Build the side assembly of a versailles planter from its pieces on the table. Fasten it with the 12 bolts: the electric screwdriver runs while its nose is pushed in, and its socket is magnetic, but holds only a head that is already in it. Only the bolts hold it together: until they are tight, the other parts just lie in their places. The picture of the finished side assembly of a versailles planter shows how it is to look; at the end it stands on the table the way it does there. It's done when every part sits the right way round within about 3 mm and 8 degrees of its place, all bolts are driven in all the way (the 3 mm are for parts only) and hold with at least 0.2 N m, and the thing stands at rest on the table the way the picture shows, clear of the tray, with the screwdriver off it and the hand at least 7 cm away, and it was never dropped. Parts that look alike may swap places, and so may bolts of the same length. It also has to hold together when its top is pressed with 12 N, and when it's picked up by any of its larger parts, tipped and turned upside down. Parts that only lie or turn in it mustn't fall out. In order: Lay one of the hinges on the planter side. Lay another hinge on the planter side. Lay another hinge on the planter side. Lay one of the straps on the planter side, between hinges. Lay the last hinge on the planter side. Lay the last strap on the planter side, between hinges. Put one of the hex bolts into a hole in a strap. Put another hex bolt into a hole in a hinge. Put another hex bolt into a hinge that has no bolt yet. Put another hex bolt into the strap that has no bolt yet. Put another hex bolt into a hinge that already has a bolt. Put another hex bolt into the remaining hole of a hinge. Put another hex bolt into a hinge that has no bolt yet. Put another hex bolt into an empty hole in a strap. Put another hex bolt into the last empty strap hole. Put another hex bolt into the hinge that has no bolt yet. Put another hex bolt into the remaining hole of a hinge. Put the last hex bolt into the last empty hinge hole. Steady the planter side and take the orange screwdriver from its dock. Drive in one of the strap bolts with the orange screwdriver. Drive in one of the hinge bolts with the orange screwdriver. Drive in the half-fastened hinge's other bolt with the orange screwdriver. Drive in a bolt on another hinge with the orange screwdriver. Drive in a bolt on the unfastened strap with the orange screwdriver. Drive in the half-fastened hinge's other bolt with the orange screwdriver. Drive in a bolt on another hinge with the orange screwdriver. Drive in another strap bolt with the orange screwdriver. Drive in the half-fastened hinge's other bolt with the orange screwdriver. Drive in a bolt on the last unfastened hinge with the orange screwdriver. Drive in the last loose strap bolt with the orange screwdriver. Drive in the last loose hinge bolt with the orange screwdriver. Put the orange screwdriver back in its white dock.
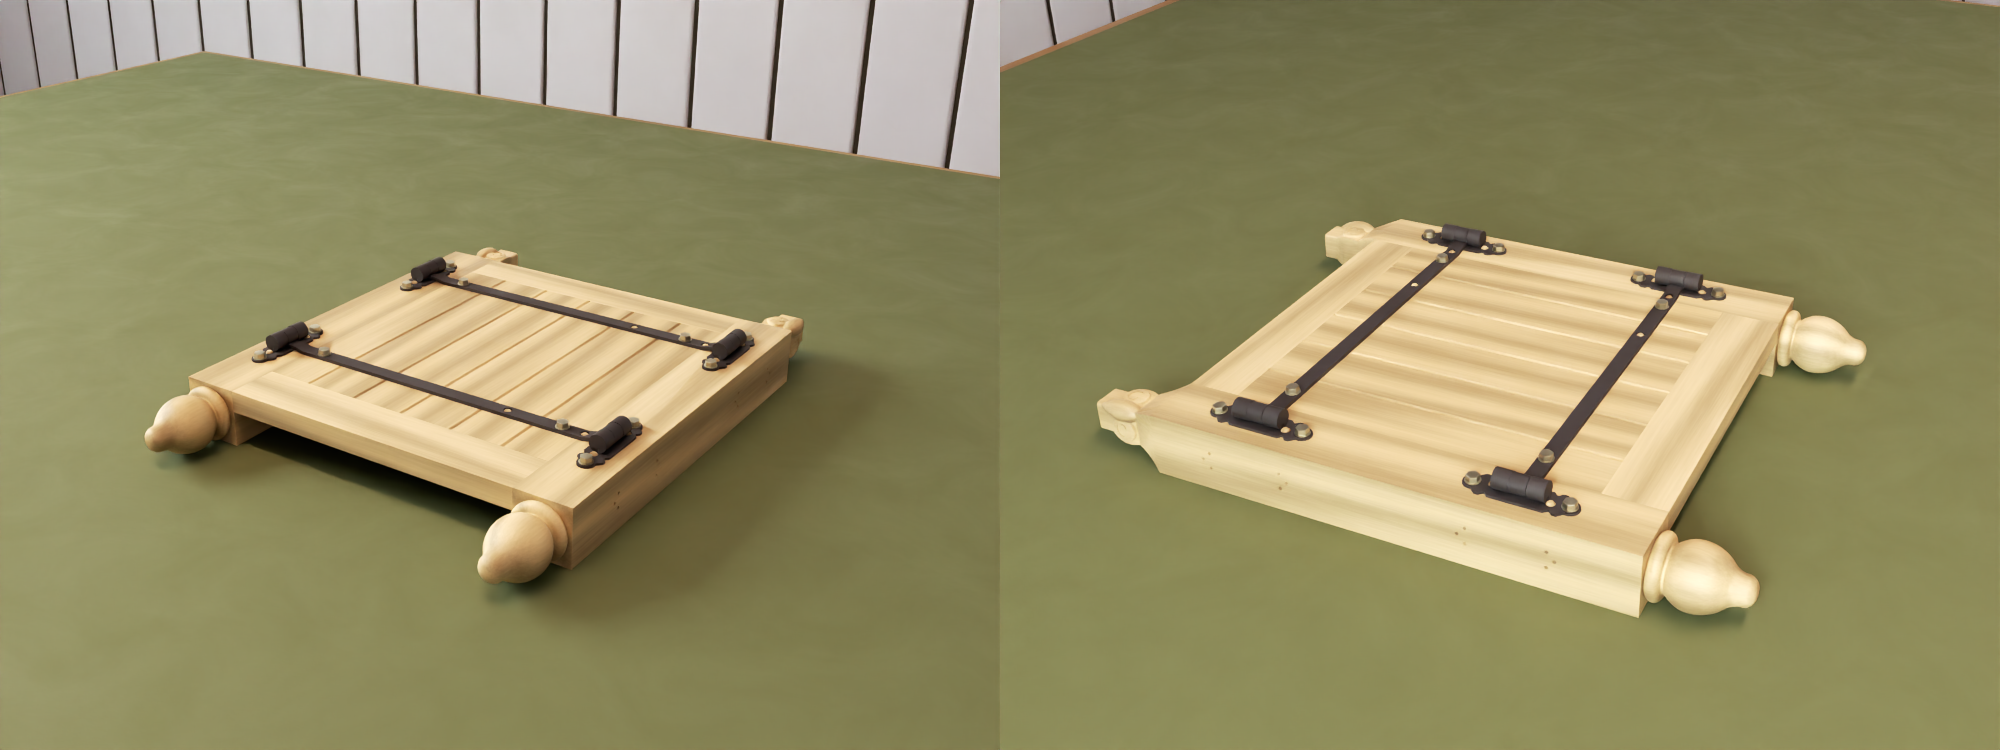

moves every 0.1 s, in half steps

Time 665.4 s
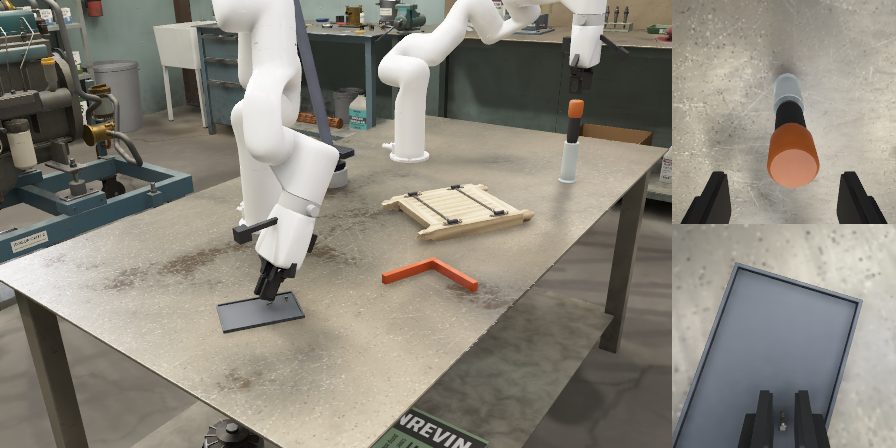C523 R466639503459586471442500581012e466509583 L662583665500600500437500423062e613539757

R506492506473500539500
R506492504469500545500 L500500500
R508492504469500545500
R508494504473500541500
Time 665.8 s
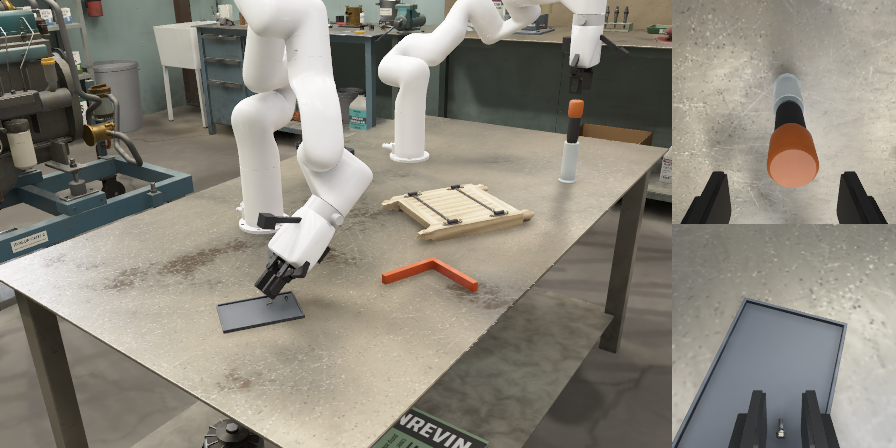C523 R467638504437563455442500582020e476512583 L662583665500600500437500423062e613539756

R508496504479500533500
R506498504485500524500
R504498502488500518500
R502500502490500514500
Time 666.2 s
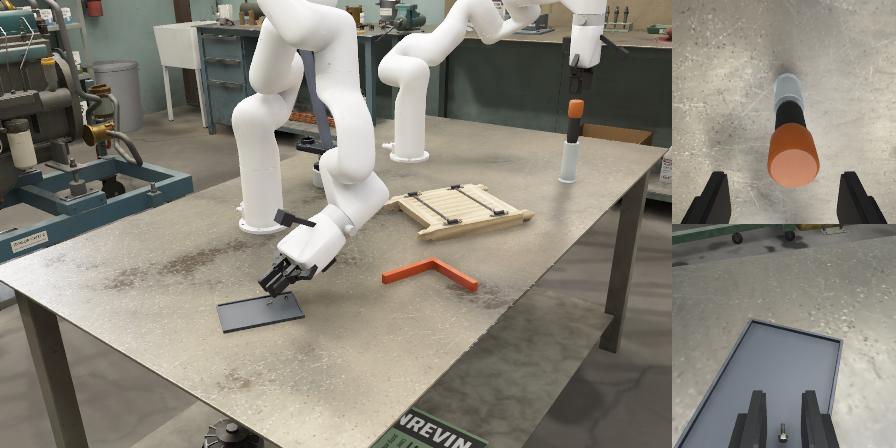C523 R468637505428547449442500581020e488517583 L662583665500600500437500423062e613539757

hold
R500502500496500504500
hold
R502502500500500502500
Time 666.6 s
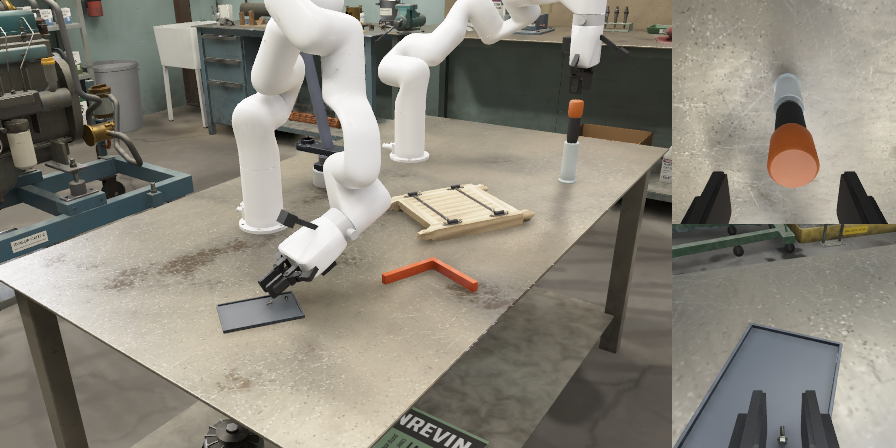C523 R468637505427543448442500581020e491518583 L662583665500600500437500423062e613539757

R500500500
hold
hold
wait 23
R500500500500500500491
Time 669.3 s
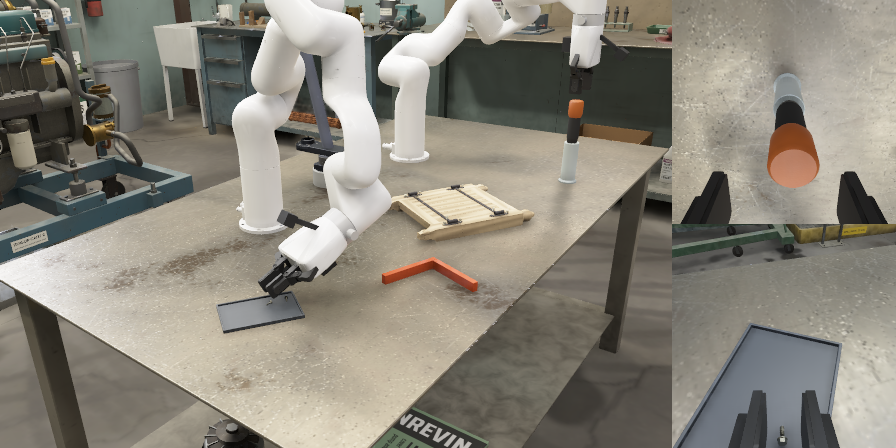C523 R468637505426543448442500582020e491519583 L662583665500600500437500423062e613539757

R500506500500498500500
R500514500500494500500
R500518500
R500516498
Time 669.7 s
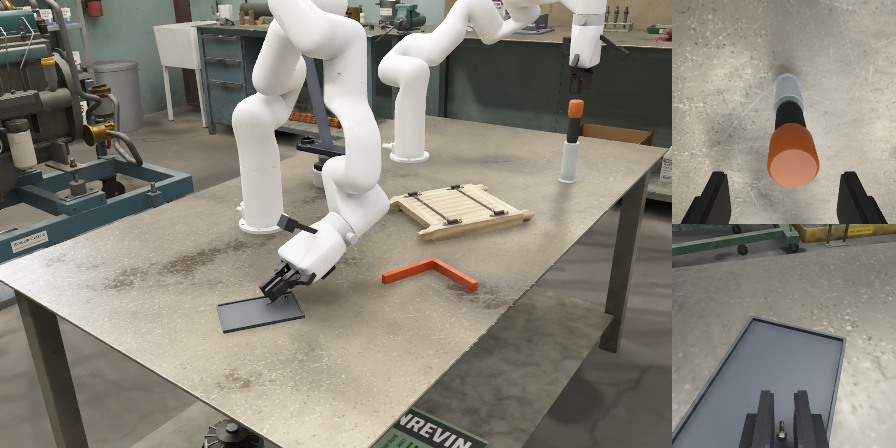C523 R468640504428543446440500580011e493520582 L662583665500600500437500423062e613539757

R502512498
R500510500
R500508500
hold
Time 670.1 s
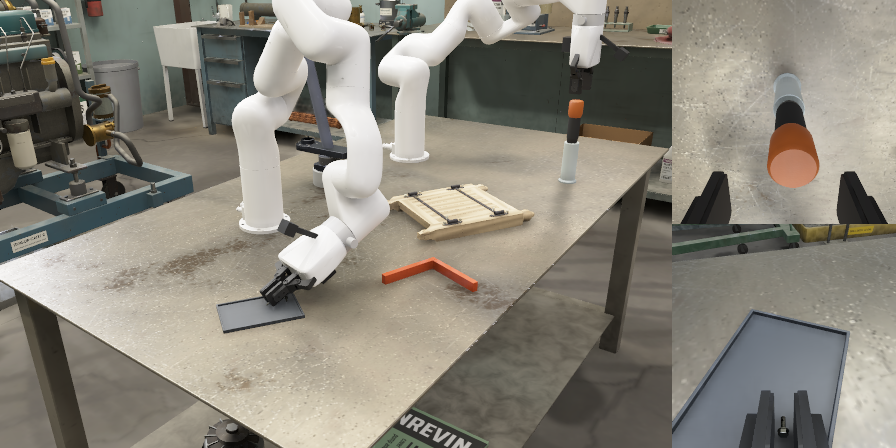C523 R468642504428543446440500580011e495521581 L662583665500600500437500423062e613539757

R500502500
R500502500500500500489
hold
hold
hold
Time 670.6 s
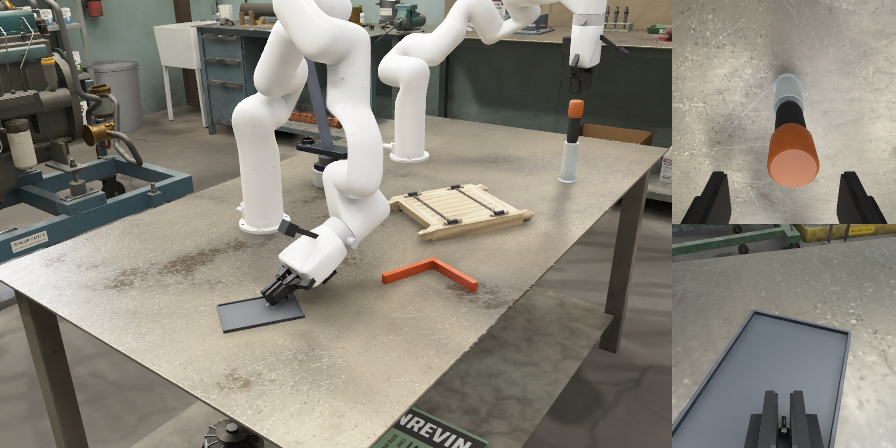C523 R468642504428543446440500580007e495522581 L662583665500600500437500423062e613539757

R500500502
hold
R500502500
hold
hold
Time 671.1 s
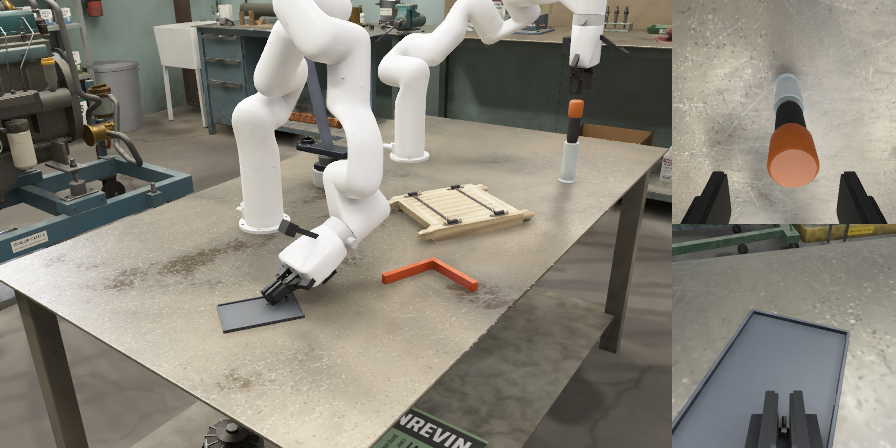C523 R468642504428543446440500580006e495522581 L662583665500600500437500423062e613539757

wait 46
R500496500
R502484500
R508468510
R521458529500498500500
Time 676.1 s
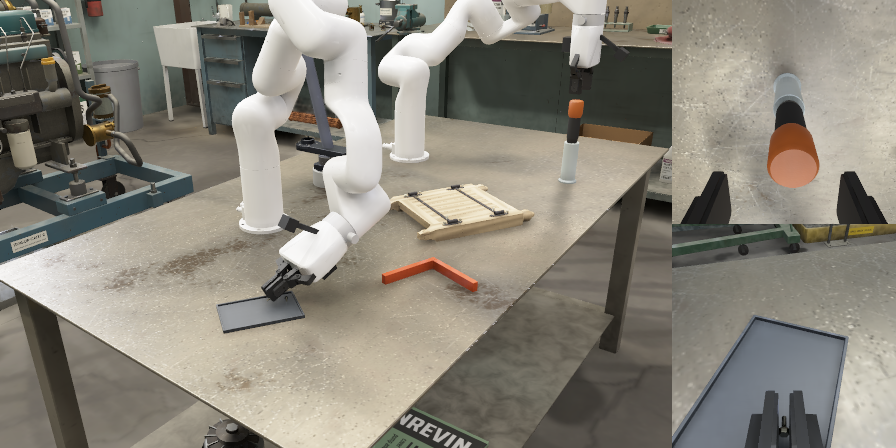C523 R469639505428543446440500580006e492519583 L662583665500600500437500423062e613539757

R537458551
R558458567500498500500
R566466574500498502500
R568472582500496502500
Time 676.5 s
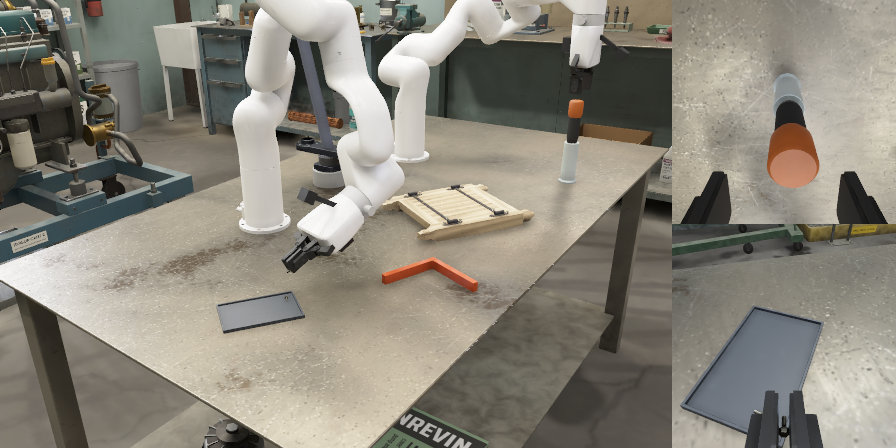C523 R479630518430544444438500578006e483513590 L662583665500600500437500423062e613539756

R568476586
R566478584500498502500
R568480584502498500500
R568482586504498498500
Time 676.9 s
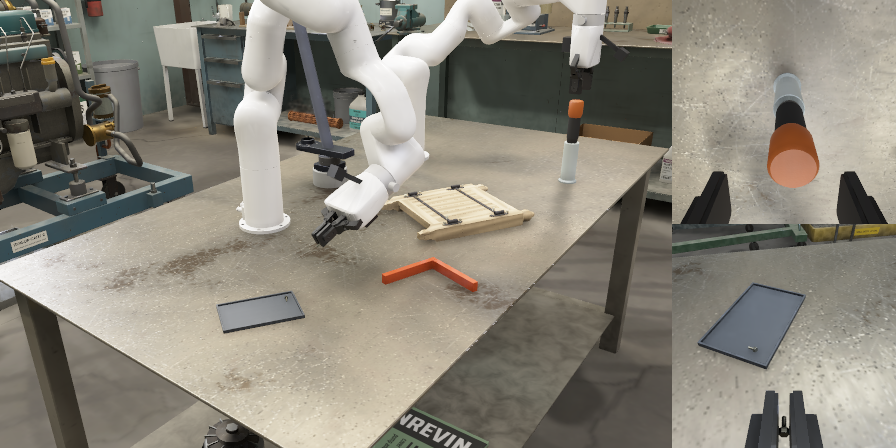C523 R493625536432544442435500576006e480511597 L662583665500600500437500423062e613539756

R568484586506498494500
R572486586508496490500
R572488582510498488500
R572490584514498486500
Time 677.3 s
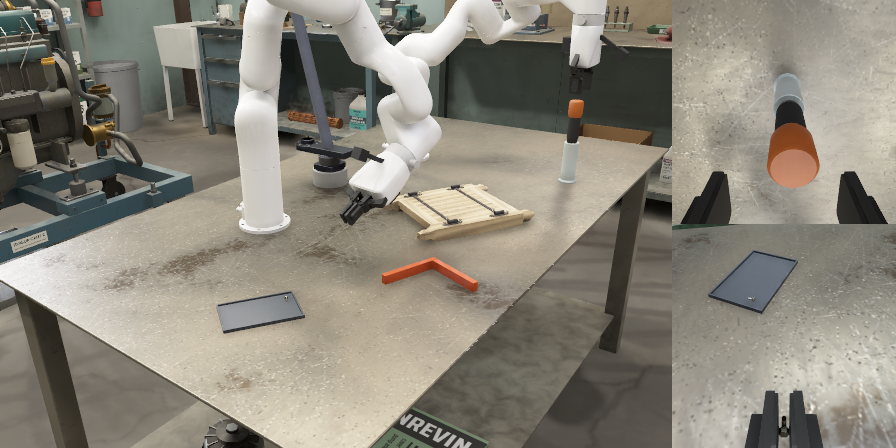C523 R508622553436551442433501574006e478510601 L662583665500600500437500423062e613539757

R570490584516498484500
R568490586518496482500
R572490590520496480500
R574492588521496477500
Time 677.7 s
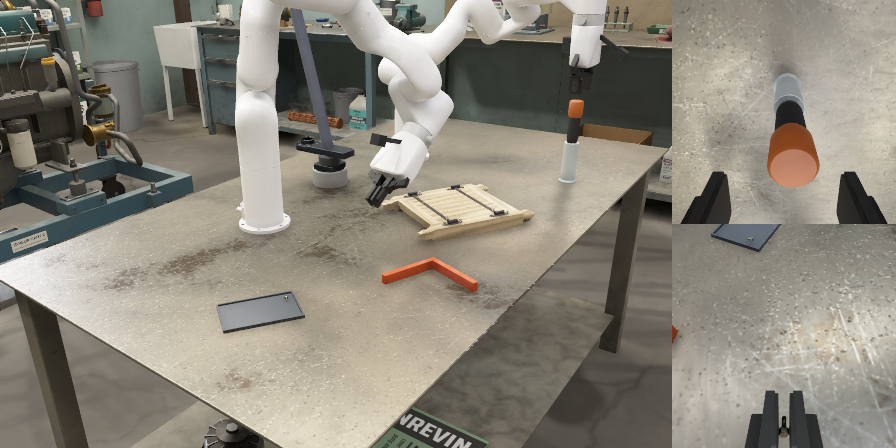C523 R522620572446565448431501572006e476509603 L662583665500600500437500423062e613539757

R574494584523496477500
R572496582525496475500
R572498586525496473500
R570500586527496471500
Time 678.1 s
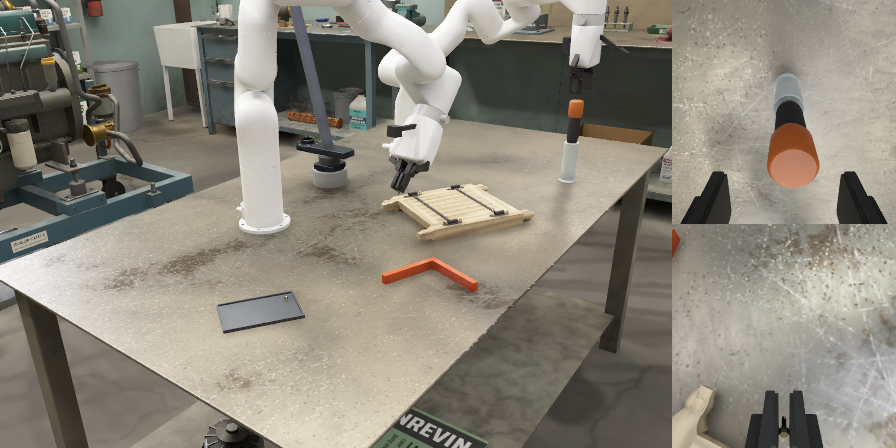C523 R537619589460582459429501570006e474509604 L662583665500600500437500423062e613539757

R572502588529496471500
R574502588531498471500
R576506592531496469500
R574512590533496467500
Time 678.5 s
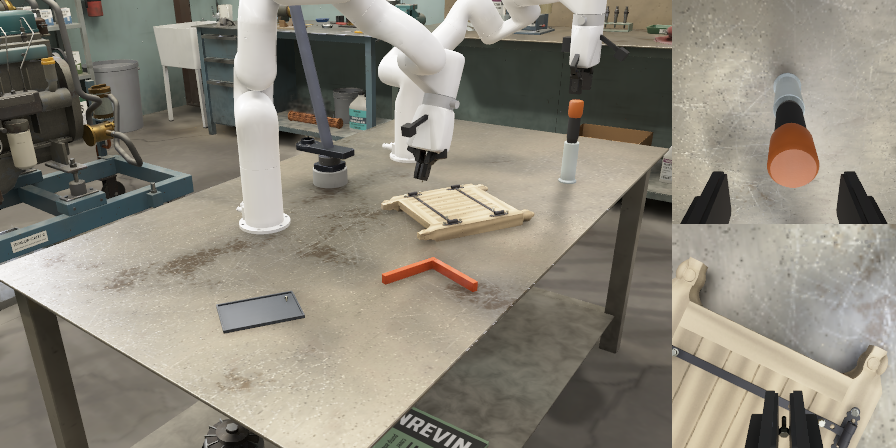C523 R552620609479595476427501568006e474509605 L662583665500600500437500423062e613539757

R570518586533496469500
R568520580531496469500
R556522569527498473500
R543520551523498477500
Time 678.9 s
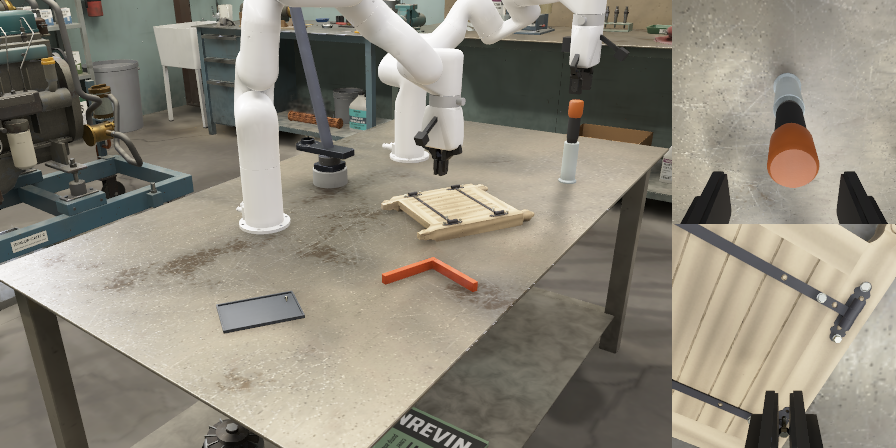C523 R565623625497600495425501566006e477510606 L662583665500600500437500423062e613539757

R529522533518498484500
R519522522512500490500
R512520514508500494500
R506518506504500496500
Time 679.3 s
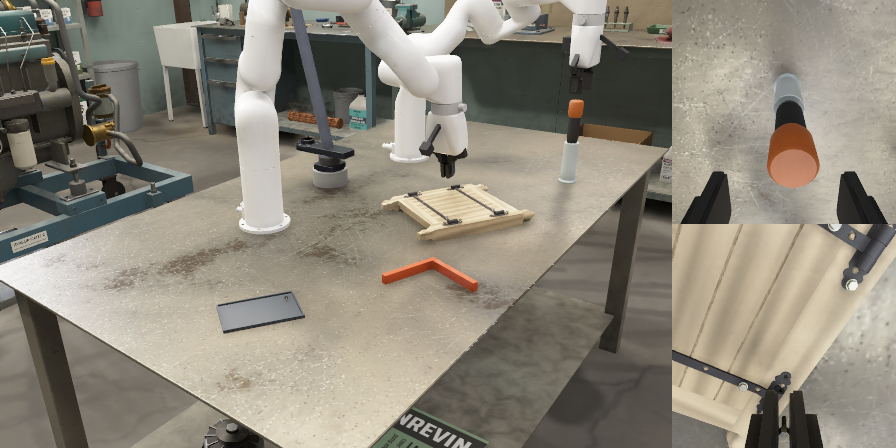C523 R570627632507600507425501566006e480511607 L662583665500600500437500423062e613539757

R502512504
hold
hold
hold
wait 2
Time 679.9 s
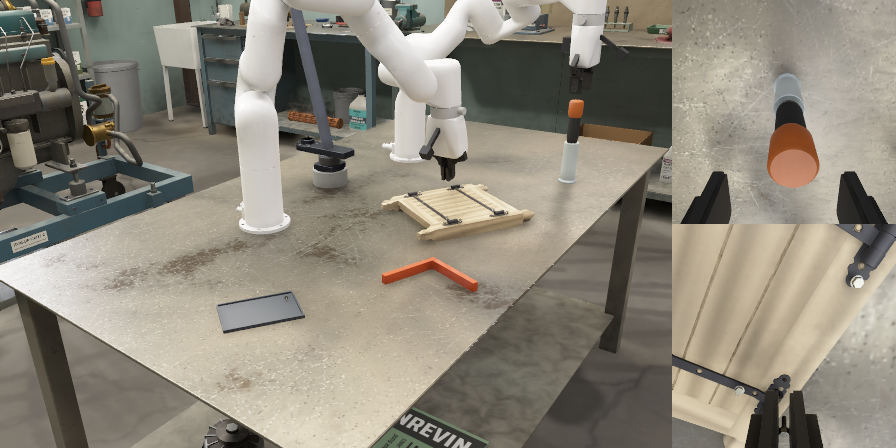C523 R571629632508599508425501566006e481511607 L662583665500600500437500423062e613539757

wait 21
R498502500
R496504498
R496508496
R498508494
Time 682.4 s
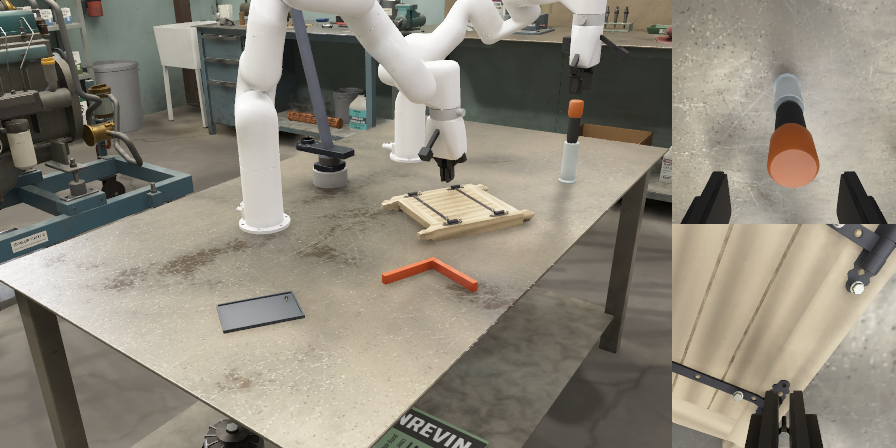C523 R570630632508599508425501566006e481511607 L662583665500600500437500423062e613539757

R496510494
R494508494
R496508496
R498508496
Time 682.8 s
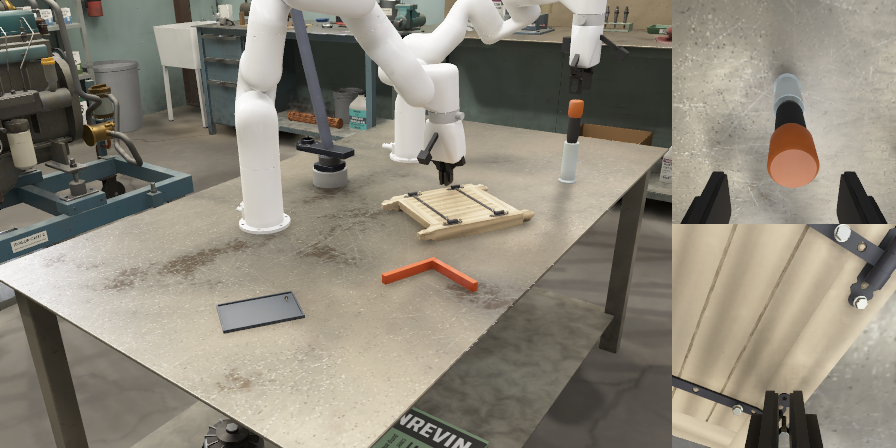C523 R570632631508599508425501566006e481511607 L662583665500600500437500423062e613539757

R498510498
R498510498
R500508500
R500508500
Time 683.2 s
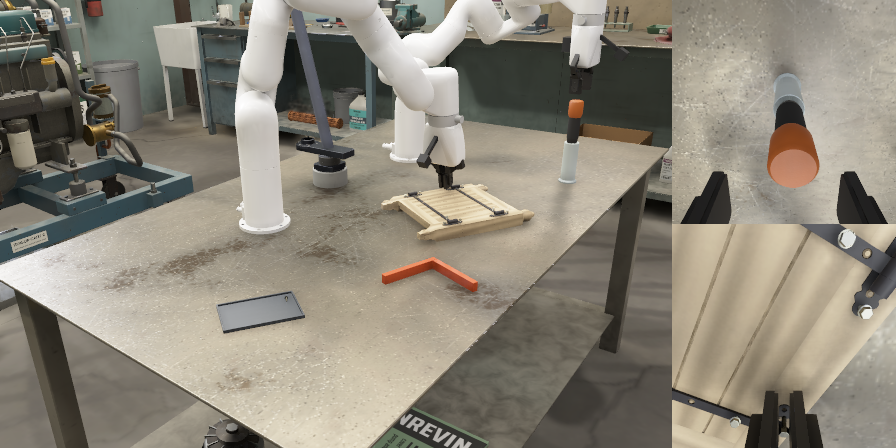C523 R569634631508599508425501566006e482512607 L662583665500600500437500423062e613539757

R500506500
R500504500
R502502500
R500502500
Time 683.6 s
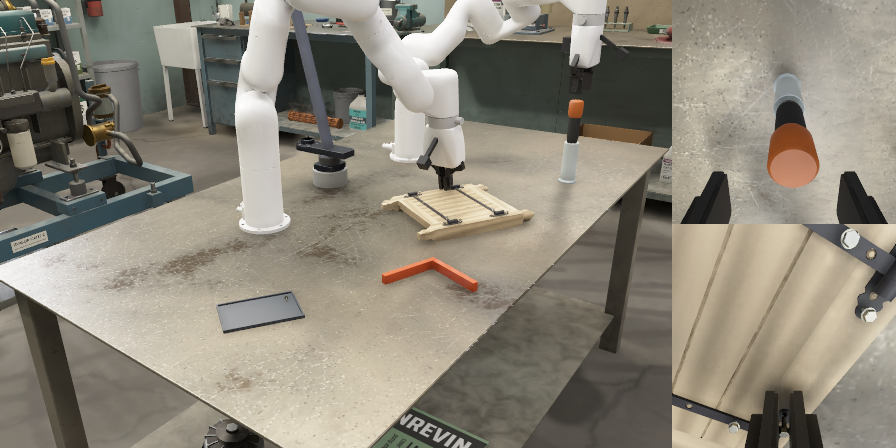C523 R569635631508599508425501566006e483512607 L662583665500600500437500423062e613539757

R500502502
hold
R500502502
R500502500
R500504500
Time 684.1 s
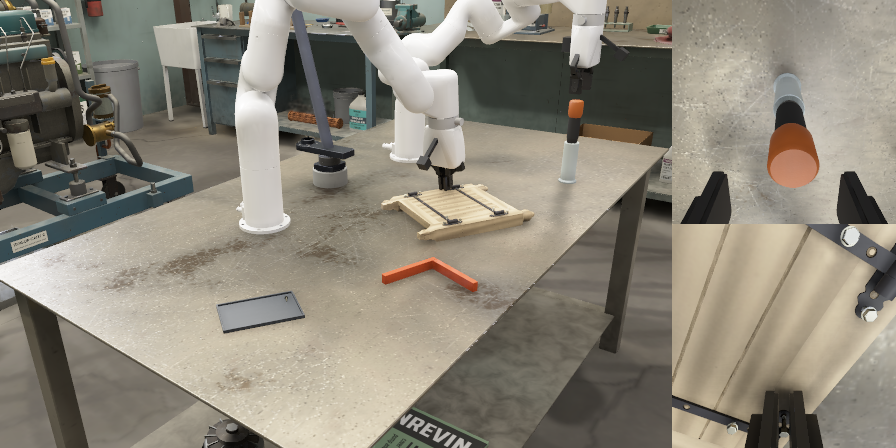C523 R569635631508599508425501566006e484512607 L662583665500600500437500423062e613539757

hold
hold
R500504500
R500506500
R500508500
